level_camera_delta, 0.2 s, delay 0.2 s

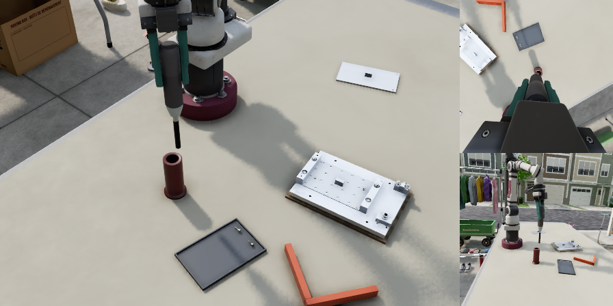R -95 523 737, 4 99 -15, -98 1 -19, 33. Camera 821, 1 69 72, 100 -1 0

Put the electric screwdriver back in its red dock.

R488546503501500502468
